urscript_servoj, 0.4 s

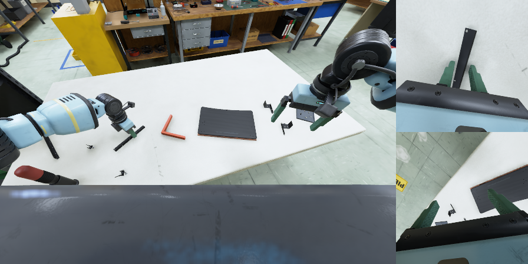R joints 113 65 -85 119 -86 95 -109, 419 -310 1022, 0 0 -100, 29 96 0, 110. L joints 91 47 -95 77 81 -68 -5, 536 347 779, -1 -1 -100, -60 -80 2, 33. Torso joints 455. Base. Head 0 56. Camera 155 0 1358, 56 0 -83, 0 -100 0
servoj([1.9656, 1.1320, -1.4917, 2.0739, -1.5066, 1.6590, -1.8988]) # right
rq_move(0) # right
servoj([1.5863, 0.8218, -1.6590, 1.3390, 1.4217, -1.1891, -0.0923]) # left
rq_move(179) # left
set_torso([0.455])
set_base([0.000, 0.000, 0.0000])
set_head([-0.0015, 0.9779])

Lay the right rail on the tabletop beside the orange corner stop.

servoj([1.5755, 0.8115, -1.6587, 1.3226, 1.4187, -1.1788, -0.0969]) # left
